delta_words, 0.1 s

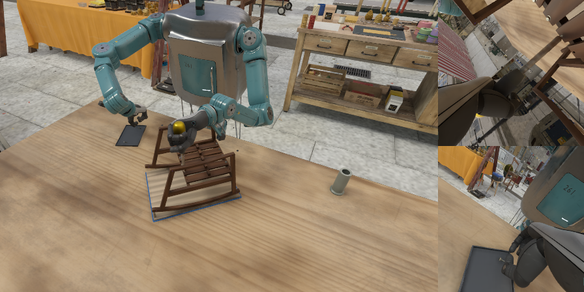R -356 645 909, -12 98 13, 50 -6 87, 0, tips 18 36 106, 19 58 108, 6 43 74. L -107 420 483, -11 3 -99, 99 1 -11, 0, tips 35 -63 103, 20 -36 69, 6 -35 68. Base. Camera 678, 1 65 76, 100 -1 0

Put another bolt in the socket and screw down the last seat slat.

R right 0t500500500i500500500m500500500 L right 0 tipaway 0t499498499i502490486m500489490
